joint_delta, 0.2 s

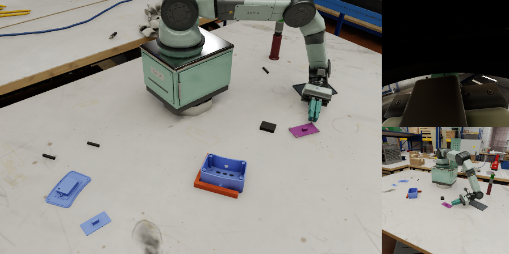R joints -50 84 16 74 -74 93 -24, 384 255 36, 53 -78 -32, 80 59 -12, 6. Camera 875 -688 816, -59 48 -65, 63 78 0

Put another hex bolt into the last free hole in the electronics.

R499504499494500500498497
